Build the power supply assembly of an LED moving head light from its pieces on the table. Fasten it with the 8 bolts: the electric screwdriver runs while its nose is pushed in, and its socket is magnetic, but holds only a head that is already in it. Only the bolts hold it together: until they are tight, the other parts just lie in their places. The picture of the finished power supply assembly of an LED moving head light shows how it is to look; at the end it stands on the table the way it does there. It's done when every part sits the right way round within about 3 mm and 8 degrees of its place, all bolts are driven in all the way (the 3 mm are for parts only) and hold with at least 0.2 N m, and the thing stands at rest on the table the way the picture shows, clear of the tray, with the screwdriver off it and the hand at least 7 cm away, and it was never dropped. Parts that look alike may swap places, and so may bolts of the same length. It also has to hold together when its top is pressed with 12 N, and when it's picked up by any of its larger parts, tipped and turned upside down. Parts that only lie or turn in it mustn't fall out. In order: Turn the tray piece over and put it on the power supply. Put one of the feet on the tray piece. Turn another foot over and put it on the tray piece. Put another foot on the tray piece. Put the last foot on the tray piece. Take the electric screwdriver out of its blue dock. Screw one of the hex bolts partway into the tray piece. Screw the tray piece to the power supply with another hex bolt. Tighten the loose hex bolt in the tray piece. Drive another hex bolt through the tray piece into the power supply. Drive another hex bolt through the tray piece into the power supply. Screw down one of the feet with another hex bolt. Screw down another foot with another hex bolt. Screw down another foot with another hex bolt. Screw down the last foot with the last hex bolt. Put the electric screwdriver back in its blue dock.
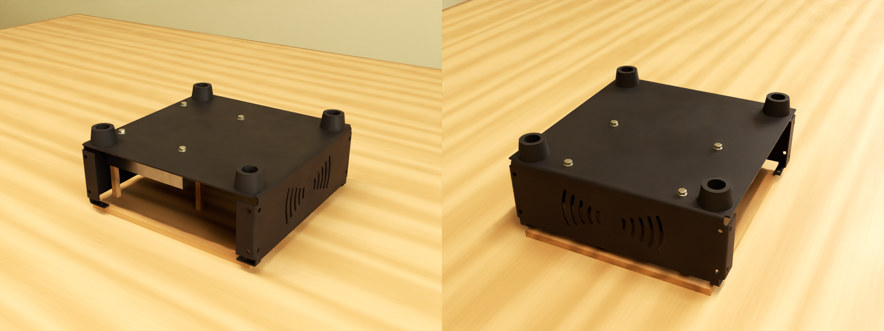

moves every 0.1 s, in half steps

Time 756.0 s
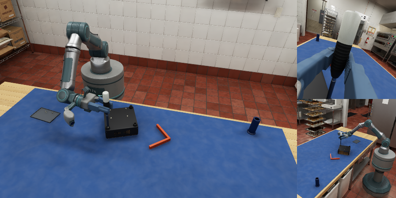C536 R464666450593501463463500407026e408603546

hold
R500496502
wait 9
R498494502
R498492502
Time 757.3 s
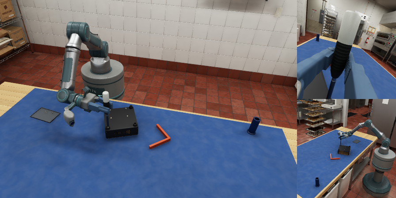C536 R464666450593502463463500407026e408603546

R498494500
R498496500
hold
R498496502500500498500
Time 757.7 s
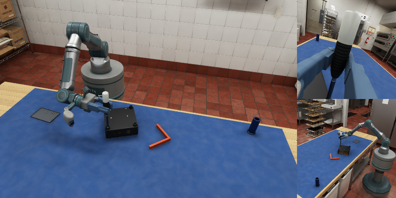C536 R464665450593501463463499407026e408604546

R498498502
hold
R500498502
R500496504
hold
